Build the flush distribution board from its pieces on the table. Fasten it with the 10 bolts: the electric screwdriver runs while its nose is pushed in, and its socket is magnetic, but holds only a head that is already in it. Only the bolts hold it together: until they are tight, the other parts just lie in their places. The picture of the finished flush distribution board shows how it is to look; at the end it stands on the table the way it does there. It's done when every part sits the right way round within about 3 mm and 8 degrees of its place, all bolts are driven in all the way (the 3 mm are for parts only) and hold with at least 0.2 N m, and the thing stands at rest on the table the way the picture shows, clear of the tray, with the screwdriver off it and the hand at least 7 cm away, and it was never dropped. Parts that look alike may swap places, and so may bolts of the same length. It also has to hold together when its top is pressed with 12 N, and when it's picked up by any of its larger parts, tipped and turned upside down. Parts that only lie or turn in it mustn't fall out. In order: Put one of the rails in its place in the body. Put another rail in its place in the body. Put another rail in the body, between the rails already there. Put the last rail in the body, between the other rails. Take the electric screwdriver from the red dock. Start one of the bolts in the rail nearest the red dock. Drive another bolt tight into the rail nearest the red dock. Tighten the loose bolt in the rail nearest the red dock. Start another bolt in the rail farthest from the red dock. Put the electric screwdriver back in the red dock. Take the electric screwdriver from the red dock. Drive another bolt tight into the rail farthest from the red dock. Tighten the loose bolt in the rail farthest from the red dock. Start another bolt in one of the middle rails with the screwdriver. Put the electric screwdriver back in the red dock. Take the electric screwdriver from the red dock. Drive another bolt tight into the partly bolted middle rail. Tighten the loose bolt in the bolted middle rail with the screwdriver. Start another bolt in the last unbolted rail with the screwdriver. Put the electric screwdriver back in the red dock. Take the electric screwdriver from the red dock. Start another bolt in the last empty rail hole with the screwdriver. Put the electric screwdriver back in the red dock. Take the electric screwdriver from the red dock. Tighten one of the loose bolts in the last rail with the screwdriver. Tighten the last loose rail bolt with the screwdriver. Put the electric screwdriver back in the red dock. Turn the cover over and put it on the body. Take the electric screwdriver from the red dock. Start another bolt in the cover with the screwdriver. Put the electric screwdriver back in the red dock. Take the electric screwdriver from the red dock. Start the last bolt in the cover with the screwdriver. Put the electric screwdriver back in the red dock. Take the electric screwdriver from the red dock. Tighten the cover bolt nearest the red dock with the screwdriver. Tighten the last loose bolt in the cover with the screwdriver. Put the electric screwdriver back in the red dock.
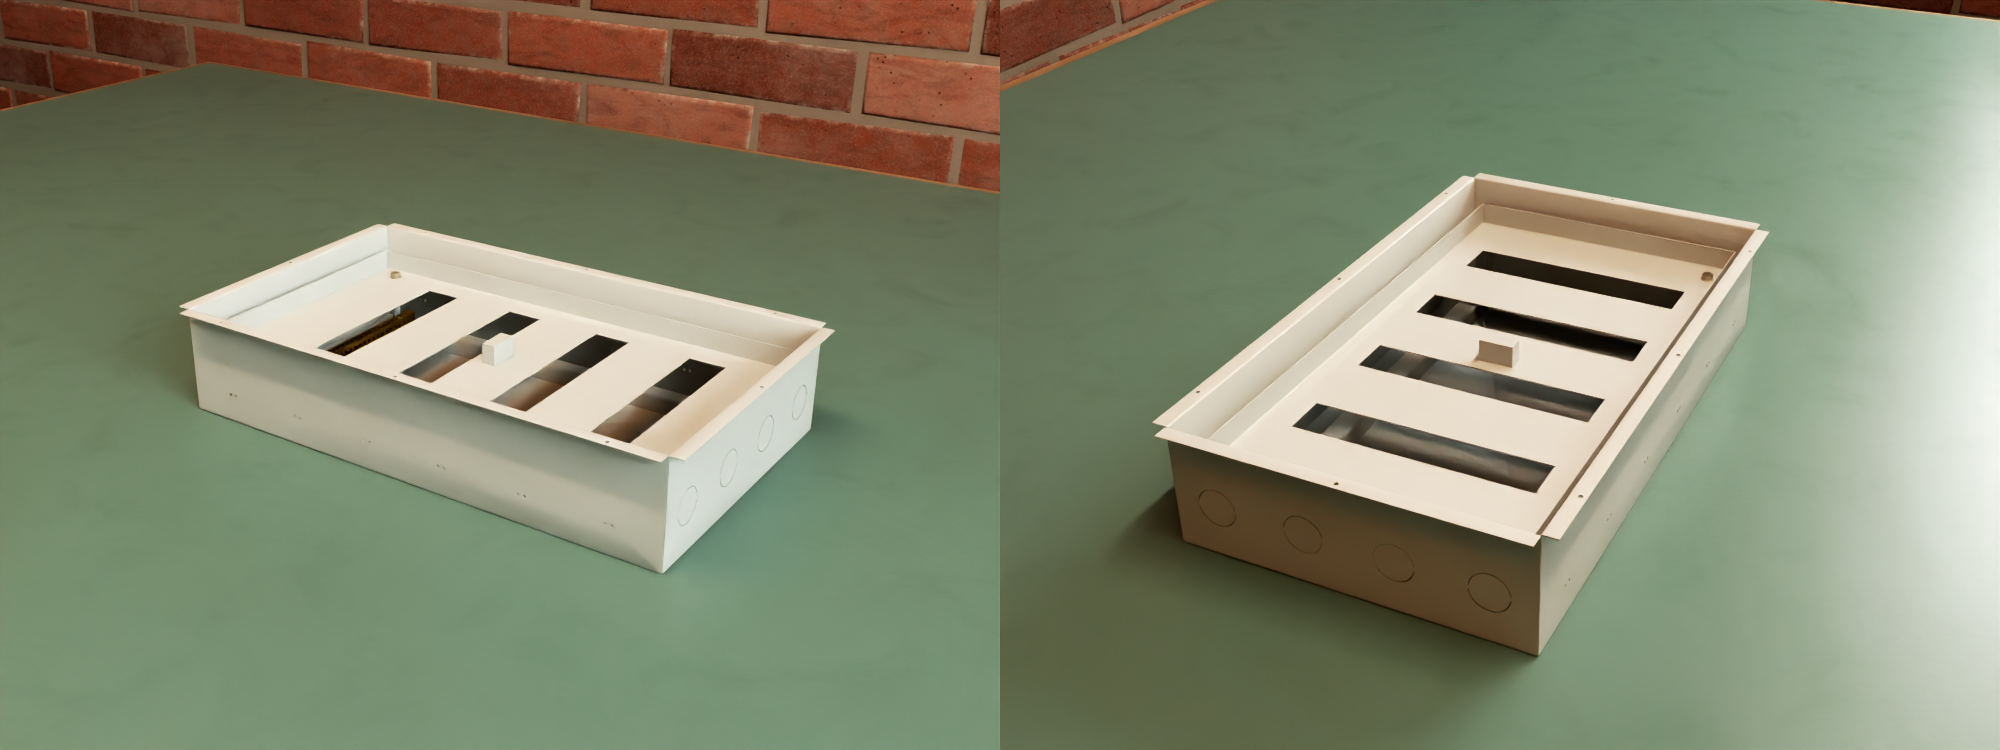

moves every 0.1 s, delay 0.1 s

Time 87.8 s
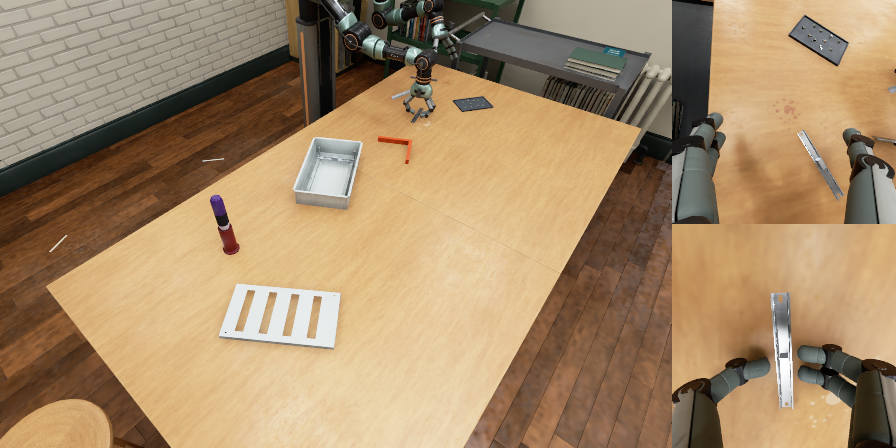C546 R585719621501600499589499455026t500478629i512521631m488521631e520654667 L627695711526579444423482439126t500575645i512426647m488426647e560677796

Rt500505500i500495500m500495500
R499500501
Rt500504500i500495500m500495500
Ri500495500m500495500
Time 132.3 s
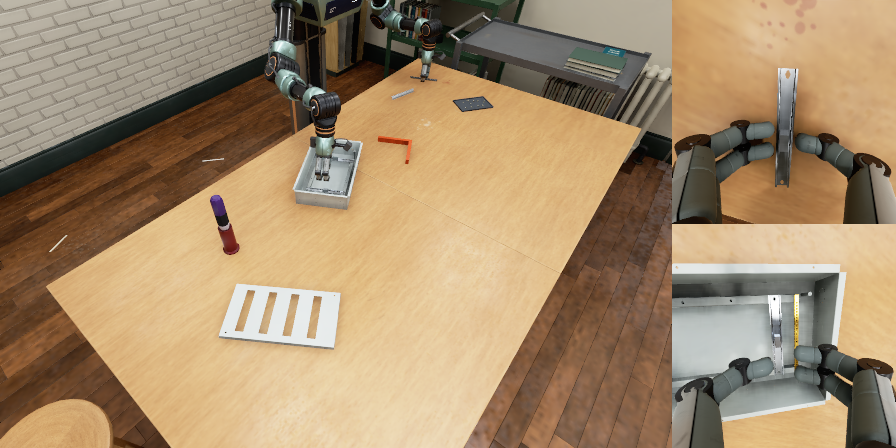C546 R489700497497599484482484403020t500481629i512518631m488517631e452647575 L605719704500600498470498405019t500519629i512483630m488483630e556666767

Lt500497500i500505500m500505500
Lt500497500i500505500m500505500
Lt500496500i500505500m500505500
Lt500500499i500501500m500501500
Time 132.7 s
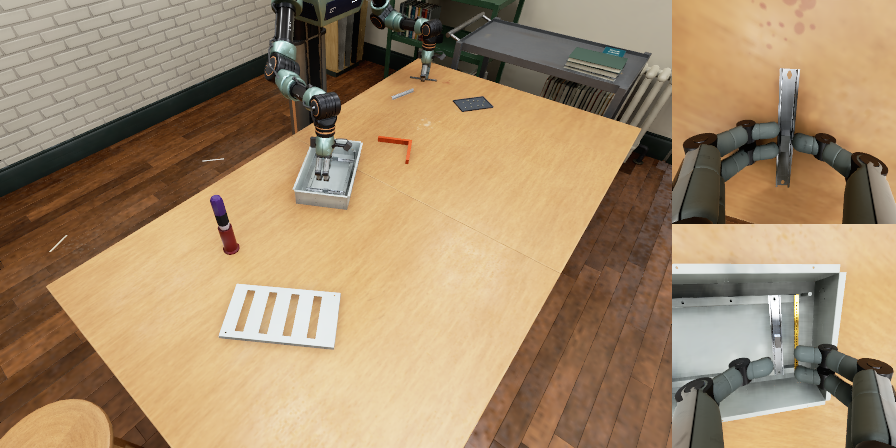C546 R489700497497599484482484403020t500481629i512518631m488517631e453647575 L605719704500600498470498405012t500516630i512488631m488488631e556666767

Lt500498498i500501499m500501499
Li500502498m500502498
Lt500496499i500503499m500503499
hold
hold
Lt500498500i500503499m500503499
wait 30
R498497504500501498500 L499500501
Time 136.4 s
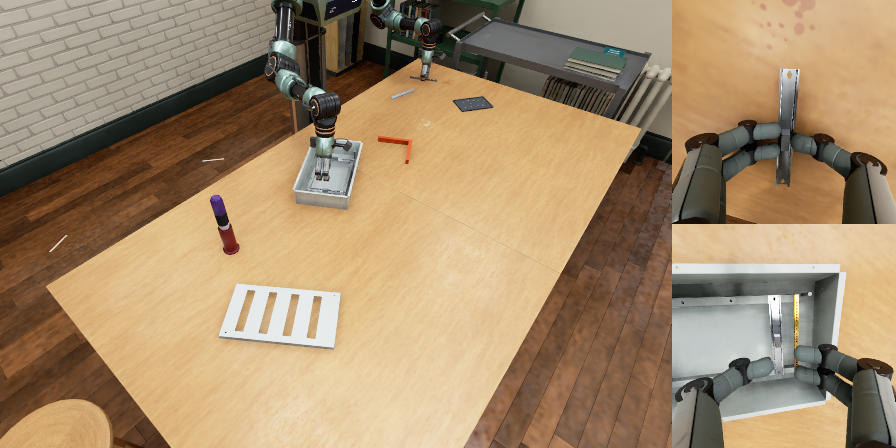C546 R489700497497599484482484403020t500481629i512518631m488517631e453647575 L605719704500600497470498405009t500515629i512489630m488489630e556666767

R496493508499502497500 L499498501
R493487514497502496500 L499492501
R491481520496502494500 L500486501t500497499i500503499m500503499
R490477527494501495500 L500481501
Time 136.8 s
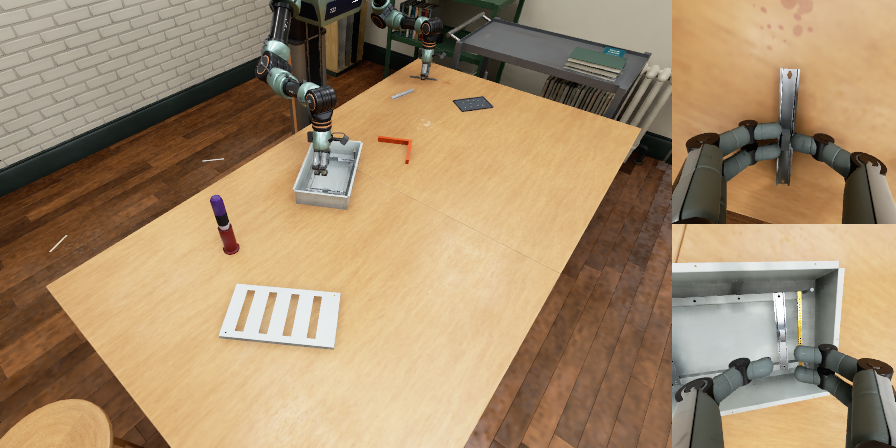C546 R487696501501598481478482404020t500481629i512518631m488517631e445648576 L605717704500600497470498405008t500515630i512490630m488490630e557666768

R490475531493500498500 L499479501
R492479532493499500500 L499483501
R494484529494499502500 L500488501
R495490522496499502500
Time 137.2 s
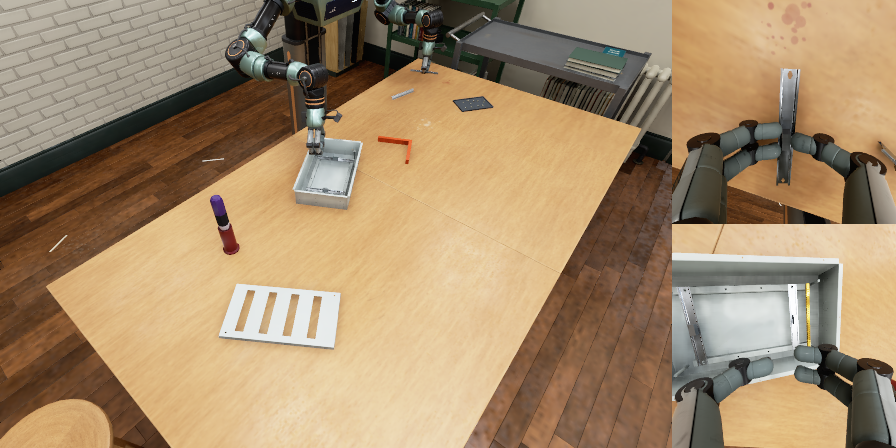C546 R484687513503595470479471407020t500481629i512518631m488518631e421638579 L605709704500600497470498405008t500515630i512490630m488490630e562663770

R496494514498499502500 Lt500496498
R498497507500499501500 L500499500
R499499503
L499499501
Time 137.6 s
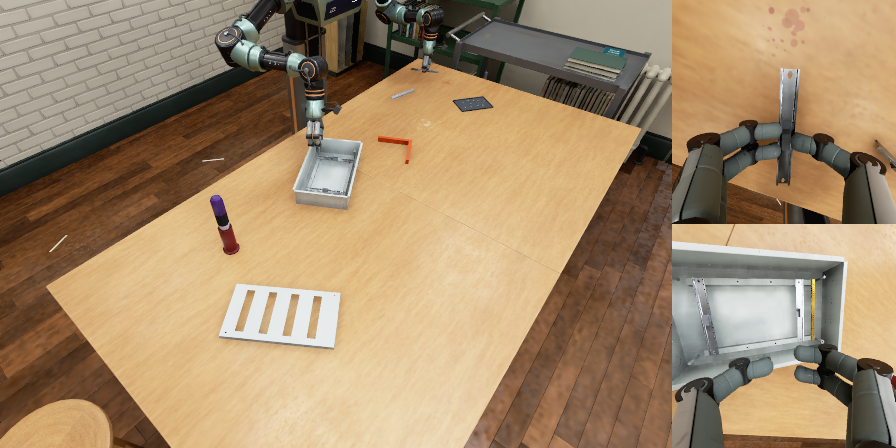C546 R483685518501595467481468407020t500481629i512518631m488518631e414628578 L605708704500600497470498405008t500515630i512490630m488490630e563662770

hold
hold
hold
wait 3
B499496500
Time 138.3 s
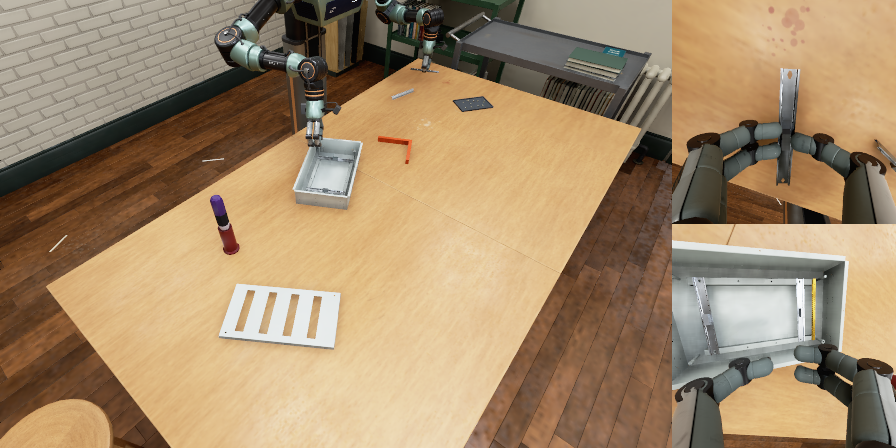C546 R483685518502595468480469407020t500481629i512518631m488518631e414628578 L605708704500600498470498405008t500515630i512490630m488490630e563662771

B498489500
B497483500
B496477500
B495471500
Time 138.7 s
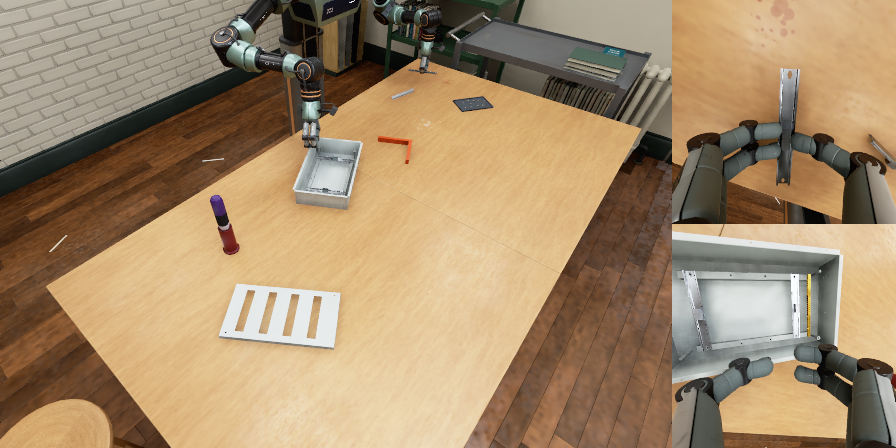C546 R479684515501595468480468407020t500481629i512518631m488518631e411628576 L601708701500600497470497405008t500515630i512490630m488490630e560662768

L499499500 B494464500
B494459500
B493454500
B492450500
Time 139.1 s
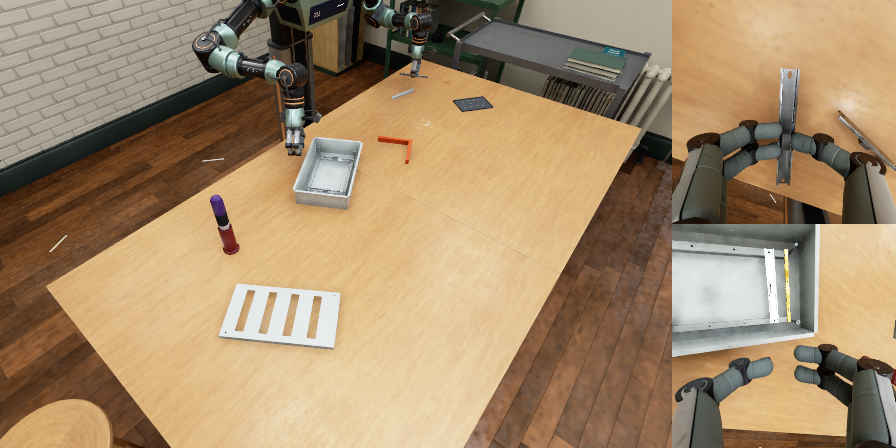C546 R466684504501595468480469407020t500481629i512518631m488518631e399628566 L588708690500600497470498405008t500515630i512490630m488490630e548662758

B490444500
B490442500
B489437500
B489435500
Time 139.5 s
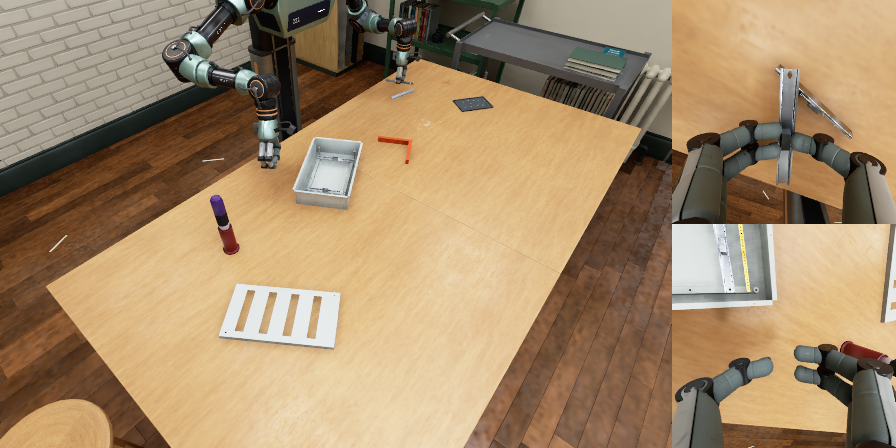C546 R446684488501595468480468407020t500481629i512518631m488518631e380628550 L568708674500600497470497405008t500515630i512490630m488490630e529662743

B489434500
B489432500
Lt500496497 B489430500
Li500502499 B488430499
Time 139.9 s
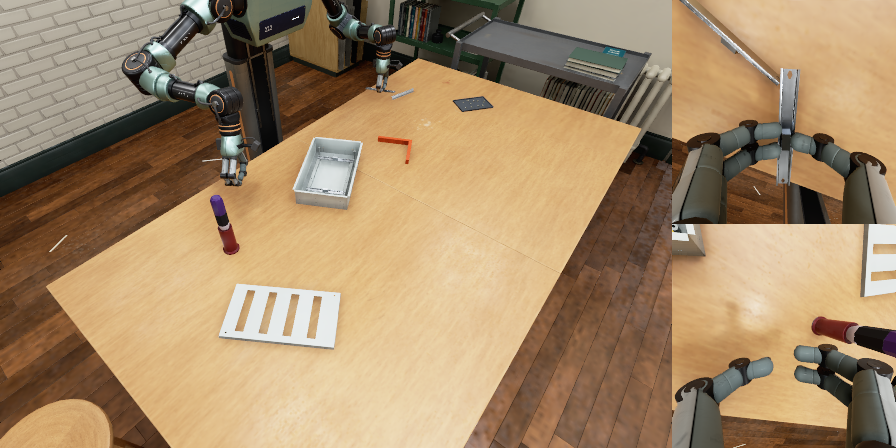C546 R423685469502595468480469407020t500481629i512518631m488518631e357628531 L545708654500600497470498405008t500515630i512490630m488490630e506662723

B488428499
B488429500
Lt500497498i500503499 B489431500
Lt500496498m500503499 B489433500
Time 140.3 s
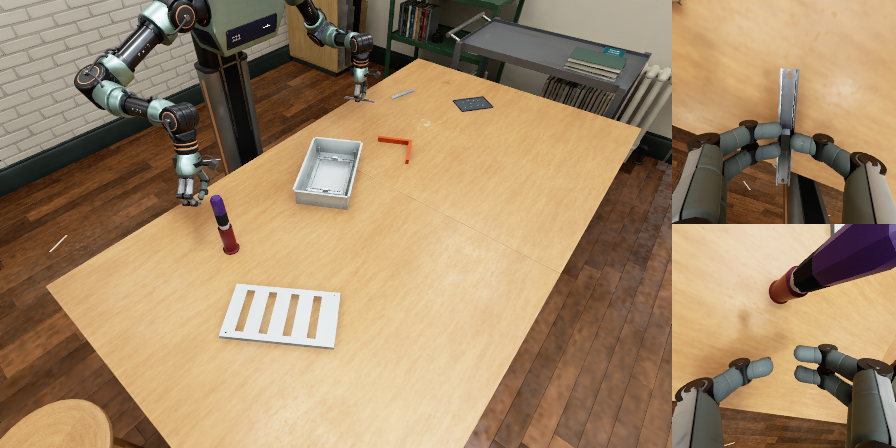C546 R398685448502595468480469407020t500481629i512518631m488518631e333628511 L520708634500600498470498405008t500515629i512490630m488490630e482662703

Li500504498m500504498 B489436500
Lt500495497 B489438500
B490441500
B492447500
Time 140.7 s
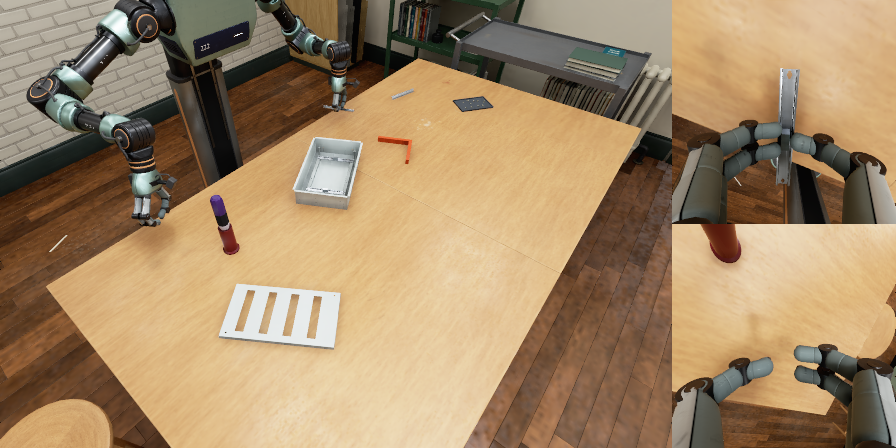C546 R376685430502595468480469407020t500481629i512518631m488518631e310628492 L499708615500600498470498405008t500515629i512490631m488490631e459662684

B492449500
B493456500
B493460500
B494465500
